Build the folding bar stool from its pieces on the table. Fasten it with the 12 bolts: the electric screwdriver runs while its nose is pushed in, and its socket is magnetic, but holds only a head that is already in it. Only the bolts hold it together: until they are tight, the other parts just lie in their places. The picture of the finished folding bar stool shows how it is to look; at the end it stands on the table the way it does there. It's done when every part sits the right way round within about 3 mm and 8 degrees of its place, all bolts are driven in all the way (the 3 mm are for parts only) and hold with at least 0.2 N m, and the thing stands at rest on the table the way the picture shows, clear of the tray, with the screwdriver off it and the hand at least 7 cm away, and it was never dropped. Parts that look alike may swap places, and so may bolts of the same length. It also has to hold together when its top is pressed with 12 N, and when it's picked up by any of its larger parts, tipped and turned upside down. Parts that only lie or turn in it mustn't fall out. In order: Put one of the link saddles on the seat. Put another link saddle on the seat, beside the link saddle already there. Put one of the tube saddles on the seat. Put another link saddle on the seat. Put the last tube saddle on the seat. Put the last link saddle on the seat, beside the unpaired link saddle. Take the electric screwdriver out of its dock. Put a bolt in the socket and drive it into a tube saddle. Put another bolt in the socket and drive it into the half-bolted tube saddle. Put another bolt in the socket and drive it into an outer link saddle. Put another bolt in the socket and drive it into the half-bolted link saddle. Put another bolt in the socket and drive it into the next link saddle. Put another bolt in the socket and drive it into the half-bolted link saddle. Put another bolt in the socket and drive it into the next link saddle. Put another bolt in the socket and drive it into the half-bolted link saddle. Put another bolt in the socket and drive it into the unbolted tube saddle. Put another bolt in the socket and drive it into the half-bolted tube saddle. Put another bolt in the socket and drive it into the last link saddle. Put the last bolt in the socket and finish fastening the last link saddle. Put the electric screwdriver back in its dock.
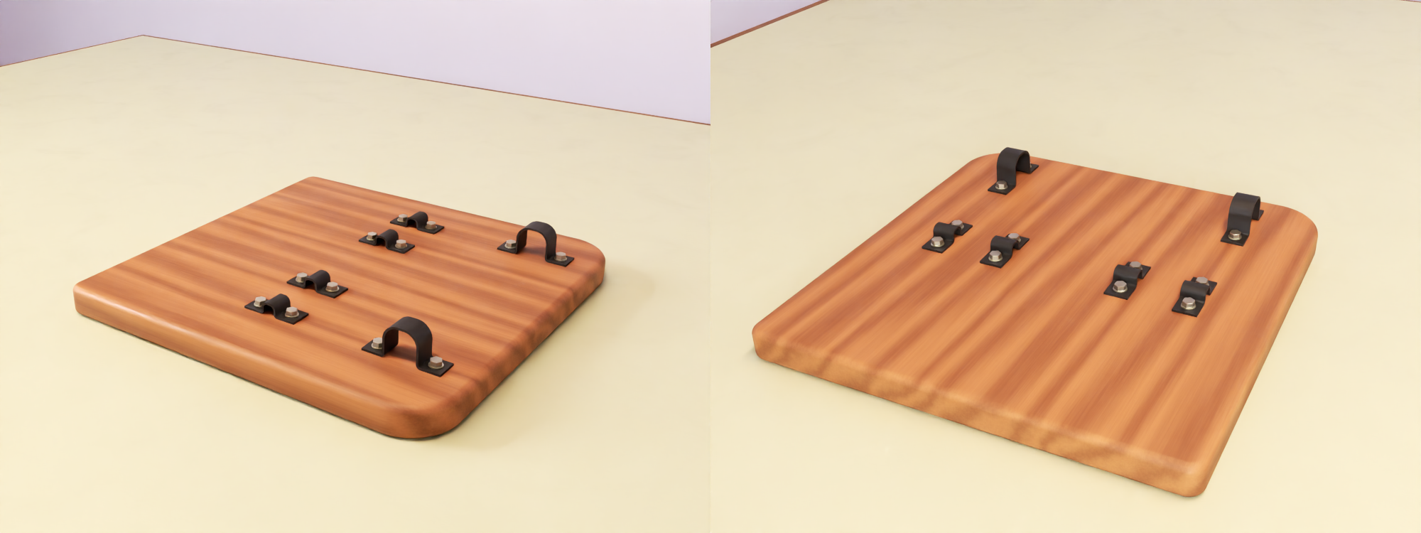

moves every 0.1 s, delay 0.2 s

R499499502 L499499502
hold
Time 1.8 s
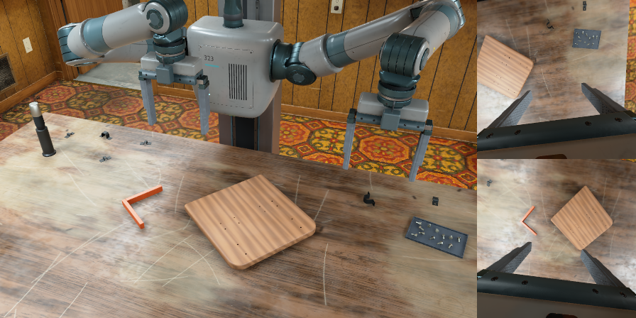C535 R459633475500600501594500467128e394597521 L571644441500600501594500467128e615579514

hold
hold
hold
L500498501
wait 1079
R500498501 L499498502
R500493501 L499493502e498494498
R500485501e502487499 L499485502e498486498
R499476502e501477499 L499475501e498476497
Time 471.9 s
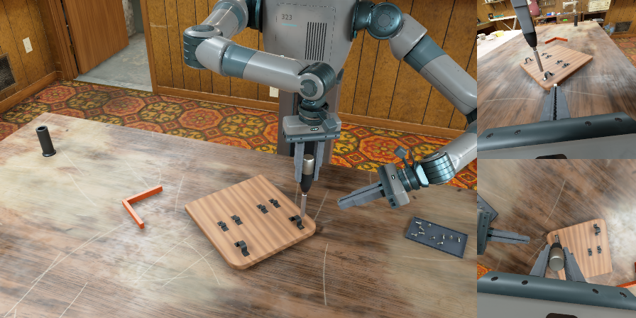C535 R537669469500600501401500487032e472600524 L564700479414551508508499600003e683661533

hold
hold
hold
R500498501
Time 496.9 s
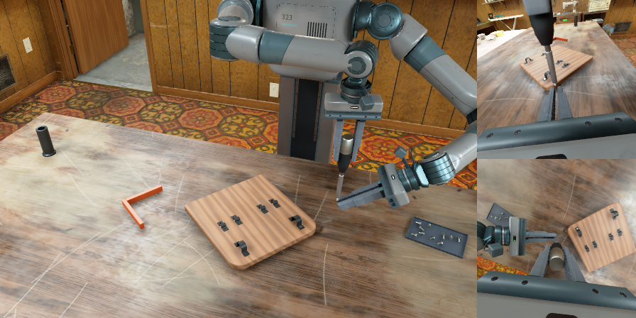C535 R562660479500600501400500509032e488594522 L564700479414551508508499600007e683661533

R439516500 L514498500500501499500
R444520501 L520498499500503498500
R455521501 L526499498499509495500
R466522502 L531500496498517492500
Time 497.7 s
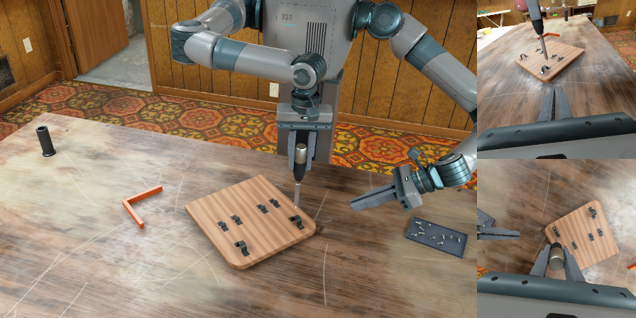C535 R534667478500600501400500509032e463599526 L573700478418555515518500598007e683657531

L536501488489542481500
L536501488487542482500
L536502487485542484500
L535503487484542485500e475477468
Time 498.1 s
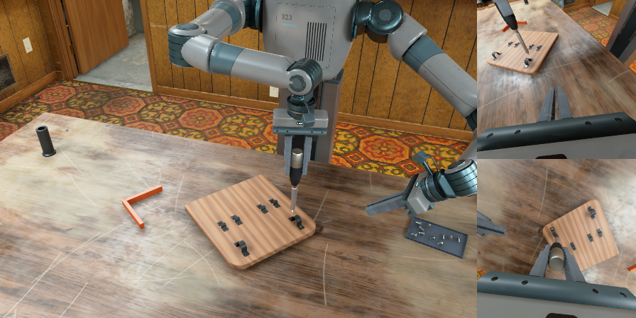C535 R532670478500600501400500509032e462600526 L585701474443571540558500581007e673653517

L535503487482542487500e484471474
L535502486481542489500e494466479
L535502487480542492500
L535502487480542494500
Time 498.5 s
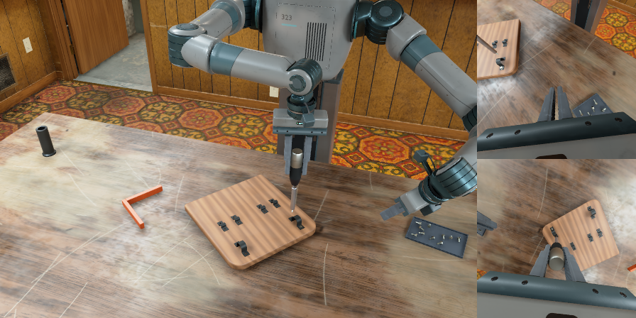C535 R532670478500600501400500509032e462600527 L596702470473585546587500549007e665647507

L533502488479541496500
L532503489479541499500e521485510
L530504490479541501500
L528505491479541504500
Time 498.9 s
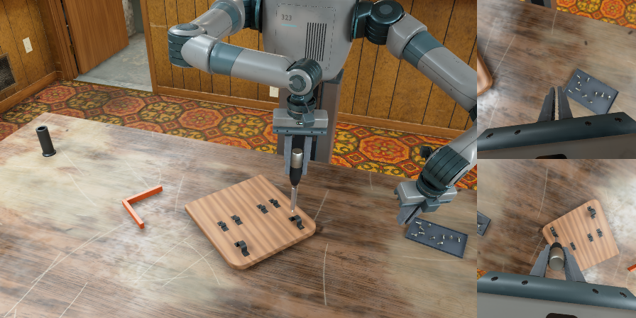C535 R532670478500600501400500509032e462600527 L606703465497594533600500508007e667640505

L526507493480541506500
L524508495480541508500
L520509497482541510500
L516510499483542512500
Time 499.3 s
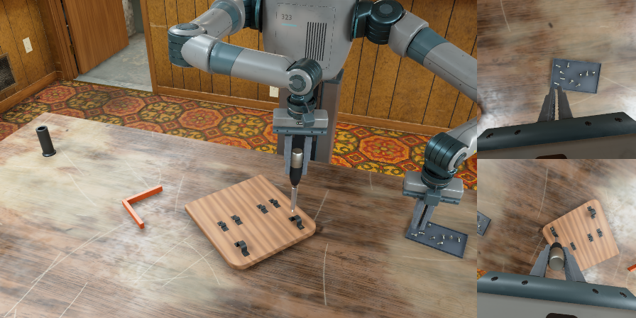C535 R532670478500600501400500509032e462600527 L615705462504599512594500466007e676635511

L512510500484542514500
L509510501485541515500
L507508502488537515500
L506506502490532513500
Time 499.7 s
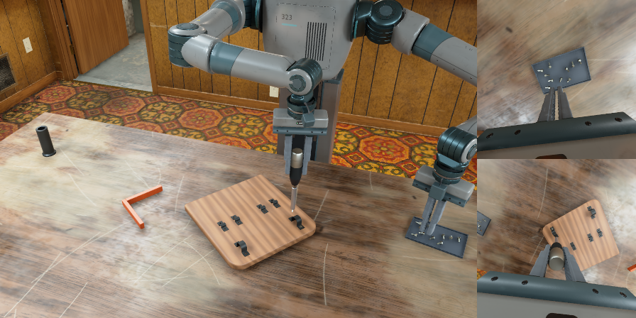C535 R532670478500600501400500509032e462600527 L621709461493600494571501429007e688631521

L504504501493522510500
L503503500496514507500
hold
hold
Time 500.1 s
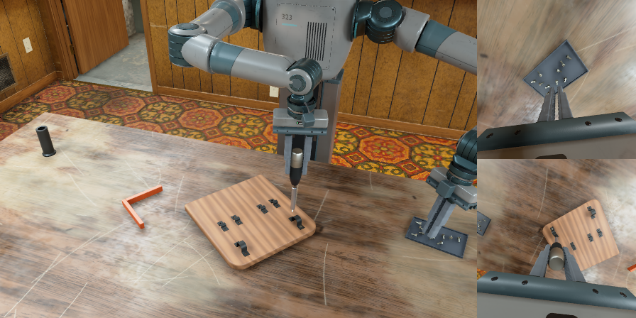C535 R532670478500600501400500509032e462600527 L623712461475596489541500409007e696627529

hold
hold
hold
hold
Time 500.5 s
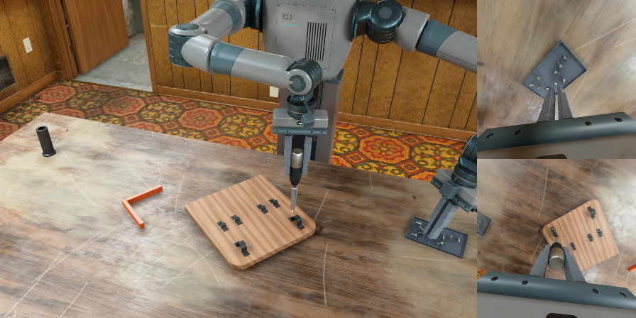C535 R532670478500600501400500509032e462600527 L623712460471595489536500407007e697627531

hold
hold
hold
hold
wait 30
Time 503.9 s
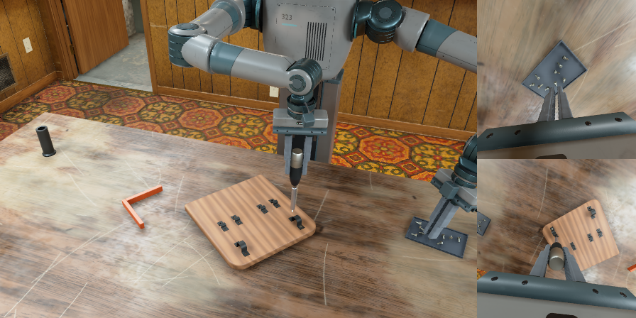C535 R532670478500600501400500509032e462600527 L623712461471595489536500407007e697627531

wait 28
R499500502 L499500501
R499505501 L499503501
R500510501 L499506501
R500514501 L499508500
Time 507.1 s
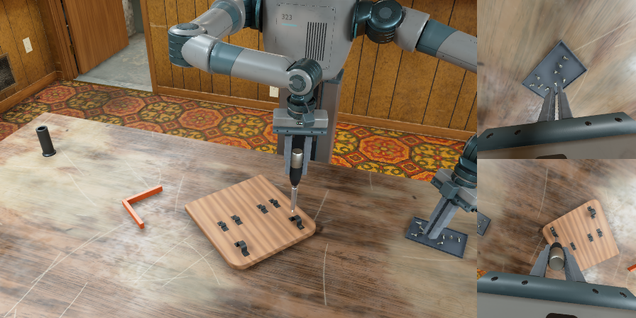C535 R532670478500600501400500509032e462600527 L623712460471595489536500407007e697627531

R501514501 L499507500
R500511501 L500506500
R500508501 L500504501
hold
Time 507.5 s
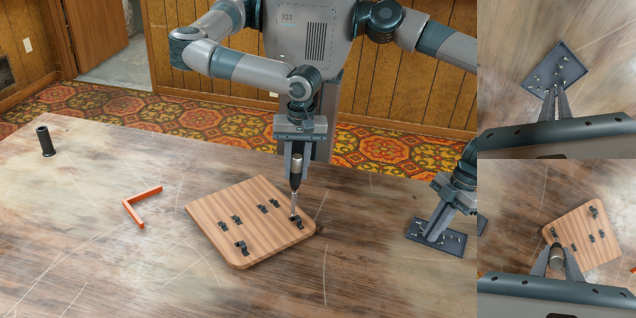C535 R532675478500600501400500509032e462602526 L623715460471595490536501407007e696628530

hold
R499500501
L500499501500500500493
hold
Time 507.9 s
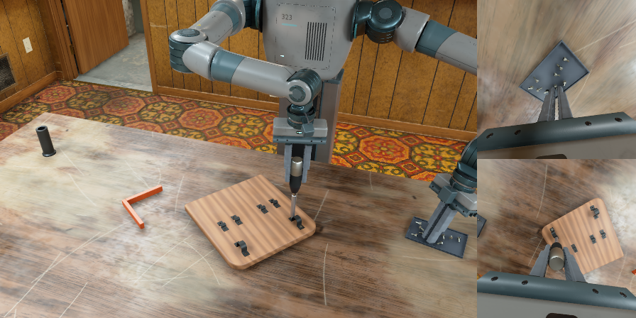C535 R532677478500600501400500509032e462604526 L623716460471595489536500407007e696629530

hold
hold
hold
R499499501
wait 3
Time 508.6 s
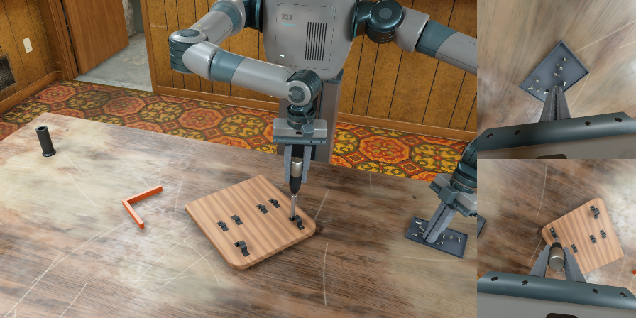C535 R532677478500600501400500509032e462604526 L623716460471595490536501407003e696629530

hold
hold
hold
hold
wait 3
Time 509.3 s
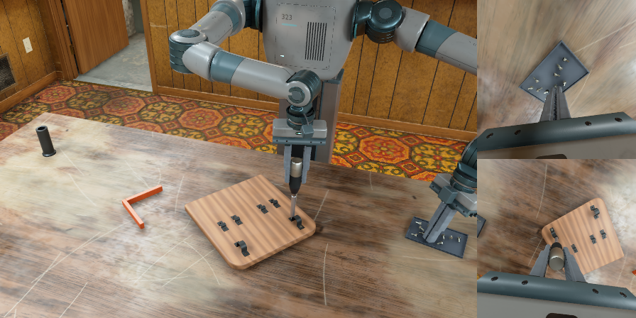C535 R532677478500600501400500509032e462604526 L623716460471595490536501407003e696629530

hold
hold
hold
hold
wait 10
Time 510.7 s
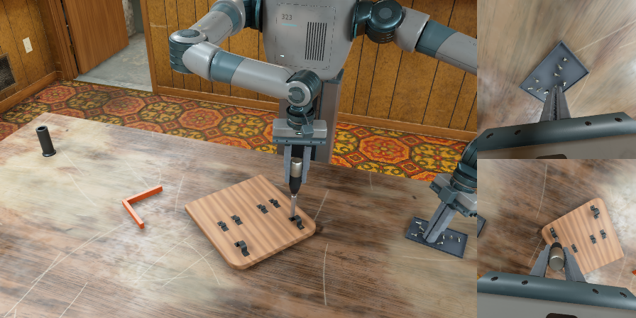C535 R532677478500600501400500509032e462604526 L623716460471595490536501407003e696629530

hold
hold
hold
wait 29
R499499501
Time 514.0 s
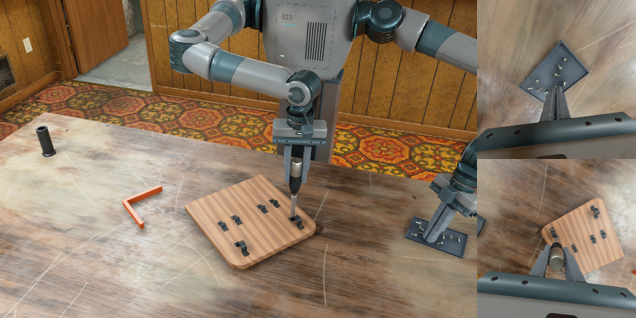C535 R532677478500600501400500509032e462604526 L623716460471595490536501407003e696629530

R500500501
R500501501
hold
R500500502
hold
R499500502
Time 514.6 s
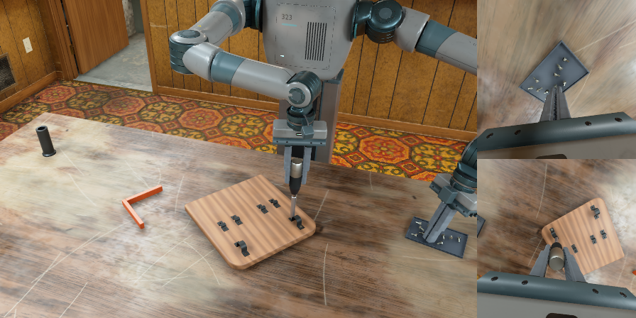C535 R532678478500600501400500509032e462605526 L623716460471595490536501407003e696629530

R499500501
hold
hold
hold
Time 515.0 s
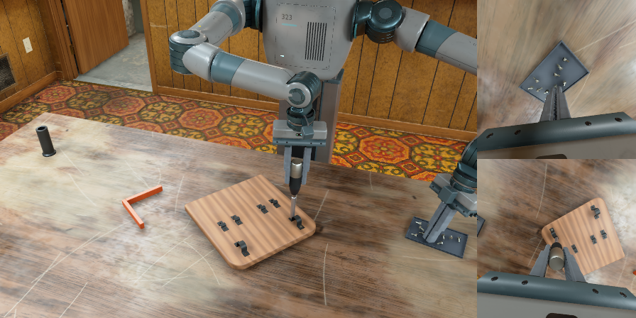C535 R532678478500600501400500509032e462605526 L623716460471595490536501407003e696629530

R500499501
hold
hold
hold
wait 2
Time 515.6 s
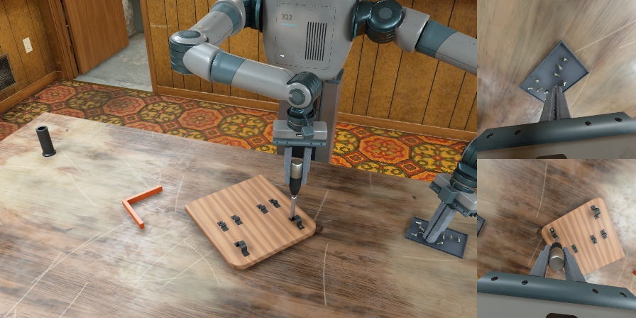C535 R532678478500600501400499509032e462605526 L623716460471595490536501407003e696629530

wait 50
R499500501 L499497501
R499501501 L499493501
R499503501 L499487501
R499504502 L499480501500499499500
R499505502 L497474501501495498500
R499505501 L492471502502488495500
R499505501 L486472503505480491500
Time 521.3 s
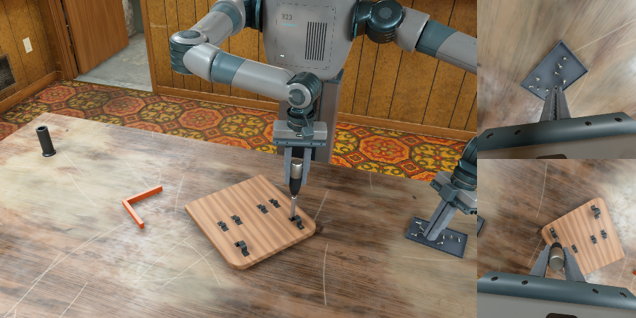C535 R532679478500600501400500509032e462605526 L623713460471595489536500407003e696628530

L478476504507472488500
R500505501 L473482506510466485500
L469486507513462485500
R499505501 L467490508515459485500
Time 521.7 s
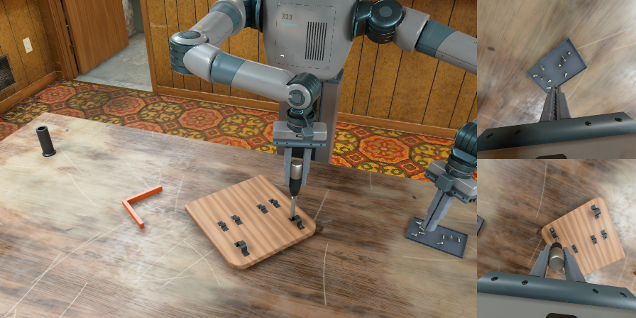C535 R532679478500600501400500509032e462606526 L620705461480597489551501414003e694628527

R499505501 L466493509516459486500
R499505502 L465495510518459488500
R499506502 L465496512519459490500
L465496513520459492500
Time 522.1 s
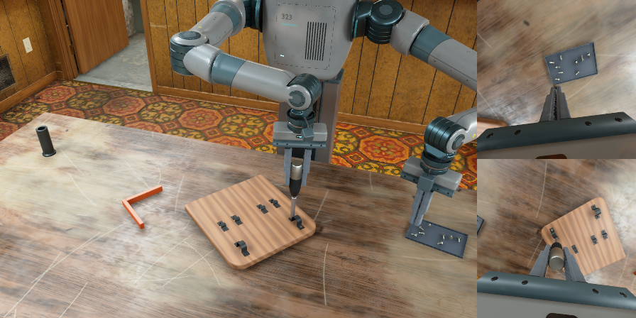C535 R532679478500600501400499509032e463606526 L612702463496600497578501437003e681635514

L465496514520459494500e461505473
L465496515521459497500
R499505501 L465496515520459499500e476501485
L464496515521459502500
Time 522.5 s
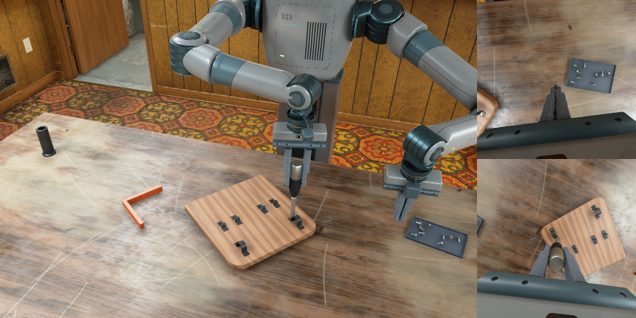C535 R532680478500600501400500509032e463606526 L600701467503598520598500480003e666640504

L463496515520459504500
L462496515520459507500
L462496515519459509500
L463496514518458511500
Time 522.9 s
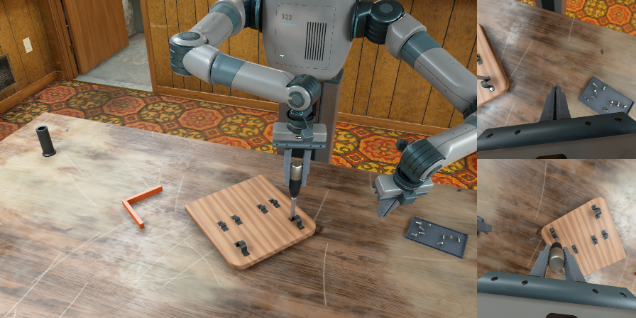C535 R532680478500600501400500509032e463606526 L590701471491592539597500523003e660641501

L464496514517458512500
L466497512516458514500
L468498510514459516500
L472499508512459518500
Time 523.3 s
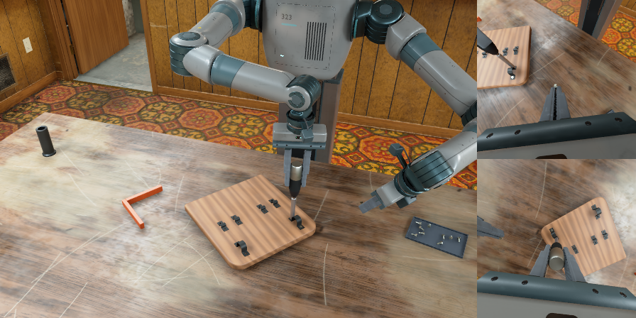C535 R532680478500600501400500509032e463606526 L579700475464581546579500562003e663646505

L475499506510459519500
L479499504508460519500
L482498503505463518500
L486498502503470515500
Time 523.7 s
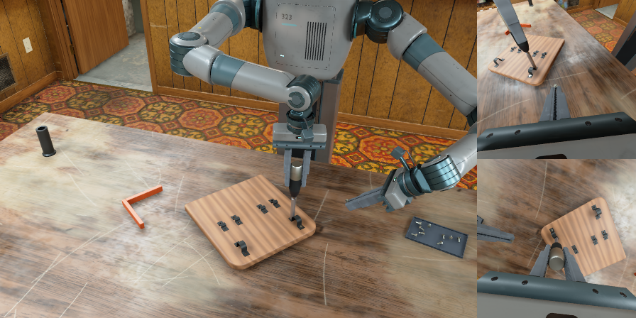C535 R532680478500600501400500508032e462606526 L570700478434567535546499589003e673651516

L489498502501479511500
L492499502500488507500
L495499501500494503500
hold
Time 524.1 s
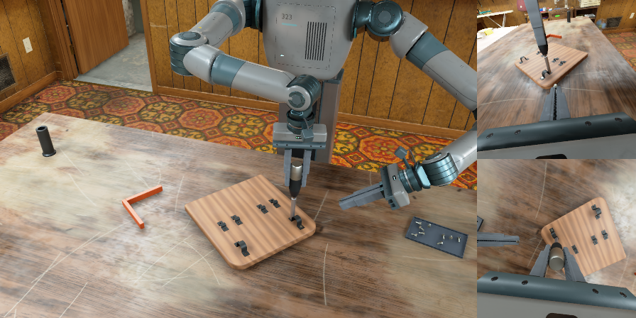C535 R532680478500600501400500509032e462606526 L565700479416553512514499599003e684653528

L499499501
hold
hold
hold
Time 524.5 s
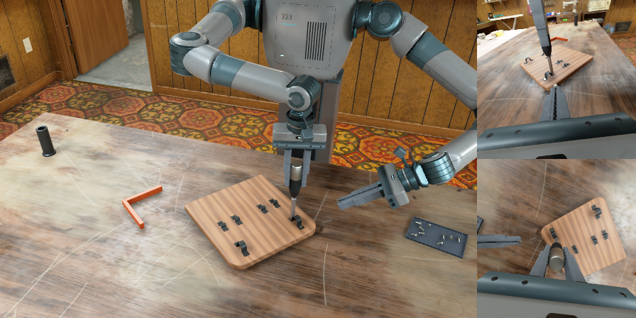C535 R532680478500600501400500509032e462606526 L564700479414551508508499600003e685654530

hold
hold
hold
hold
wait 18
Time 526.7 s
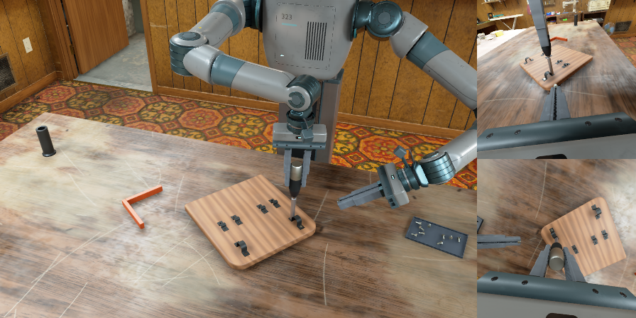C535 R532680478500600501400500509032e462606526 L564700479414551508508499600003e685653530

hold
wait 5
R499500501
R499496501
R499489501
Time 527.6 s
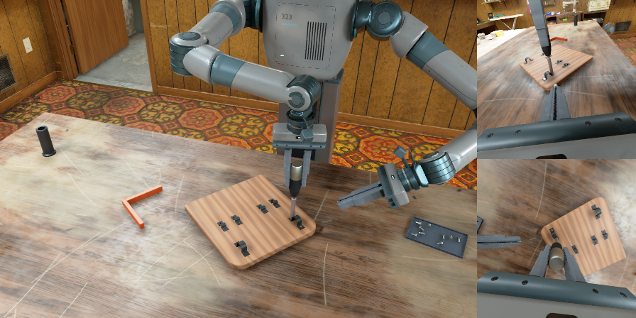C535 R532680478500600501400500509032e462606526 L564700479414551508508499600003e685653530

R499482501
R499473501
R500466502
R500469502
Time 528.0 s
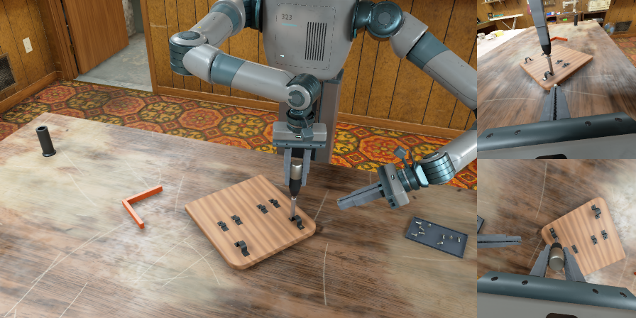C535 R532679478500600501400500509032e462605526 L564700479414551508508499600003e685653530

R500476502
R499485501
R499491501
hold
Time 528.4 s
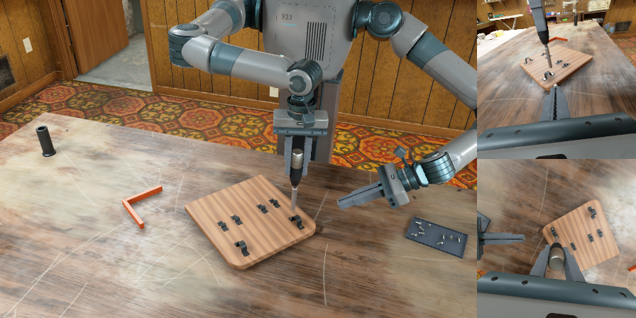C535 R532670478500600501400500509032e462600526 L564700479414551508508499600003e685653530

hold
hold
hold
hold
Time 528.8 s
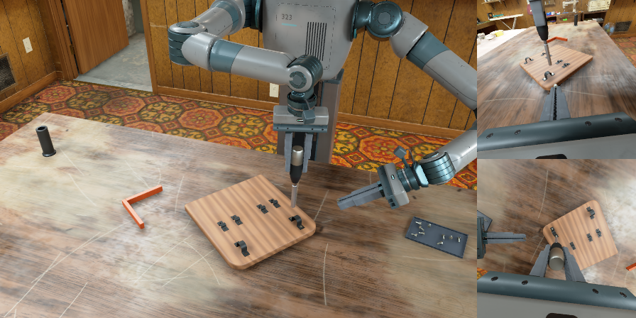C535 R532668478500600501400500509032e462599526 L564700479414551508508499600003e685653530

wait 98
R501497501
R508491502500501500500
R519483502500502500500
R533473504500505500500
R545466505499507500500
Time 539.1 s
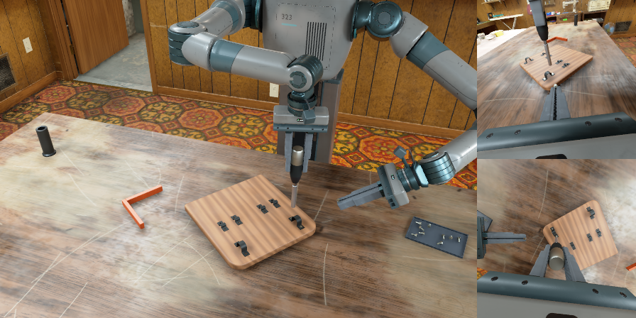C535 R532668478500600501400500509032e463599526 L564700479414551508508499600003e685653530

R555467505499509500500
R560473505499510500500
R556485503499509500500
R549496503499508500500
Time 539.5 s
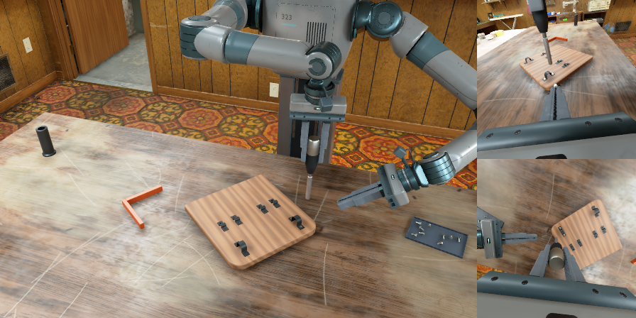C535 R544660478500600501401500515032e472594524 L564700479414551508508499600003e685653530

R536504502499506500500
R523508502
R512506502
hold
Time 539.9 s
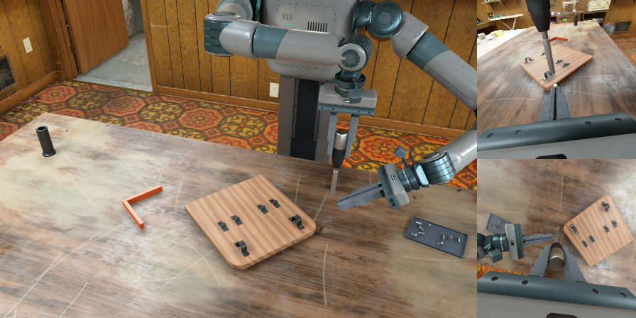C535 R560657479499600500403499524032e487592522 L564700479414551508508499600003e685653530

R502501502
hold
R500499502
hold
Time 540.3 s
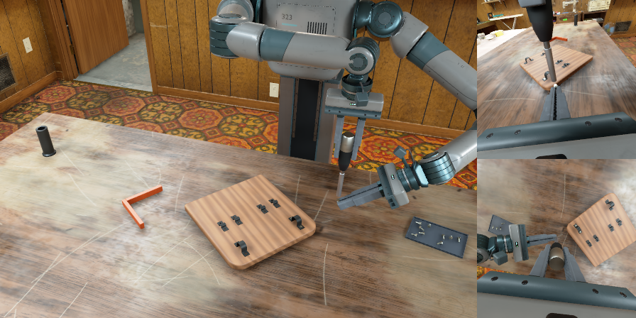C535 R563659479499600500403499526032e489593522 L564700479414551508508499600003e685653530

hold
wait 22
R500501502
R500506502
R500508502
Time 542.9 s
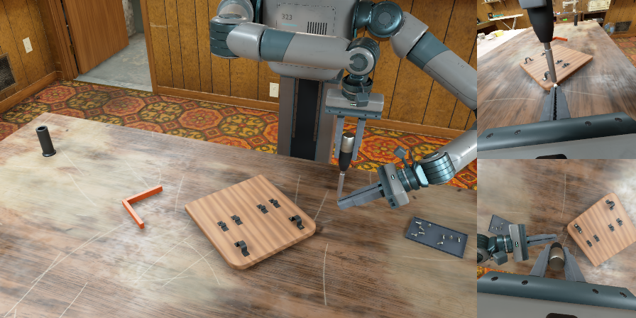C535 R563659479499600500403499526032e489593522 L564700479414551508508499600003e685653530

R499508502
R499505501
R499503501
hold
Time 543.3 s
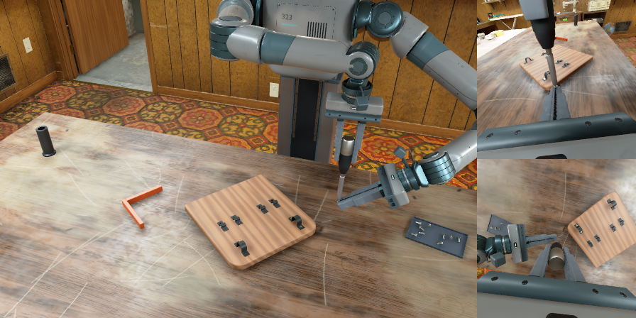C535 R563662479499600500403499526032e490594522 L564700479414551508508499600003e685653530

R499500502
hold
R499500502
hold
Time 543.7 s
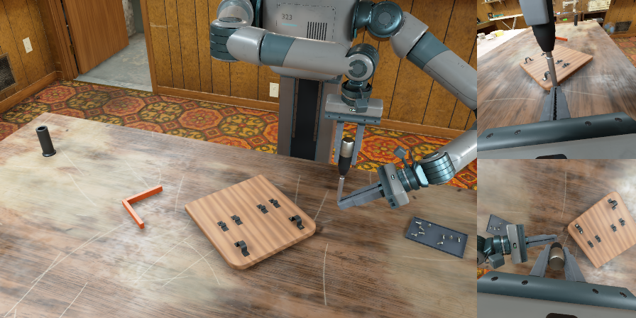C535 R563663479499600500403499526032e489595522 L564700479414551508508499600003e685653530

hold
R499498502500498500500
R500498502500495500500
R500498502500492500500
